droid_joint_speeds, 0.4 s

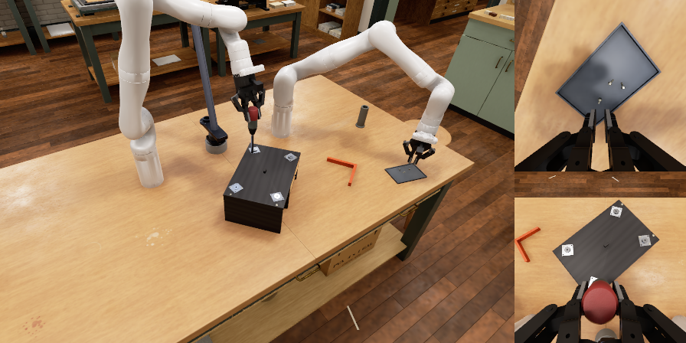R joints 43 13 -43 99 35 72 84, 266 26 314, 42 1 -91, 1 -100 0, 35. L joints -39 56 -15 66 15 60 83, 578 655 56, 0 0 -100, -87 -50 0, 12. Camera 1112 -519 932, -62 42 -66, 54 84 2

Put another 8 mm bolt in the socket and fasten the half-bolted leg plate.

[0.00, 0.00, 0.00, 0.00, 0.00, 0.00, 0.00, 0.70, -0.04, 0.07, -0.11, 0.00, 0.13, -0.05, 0.41, 0.86]
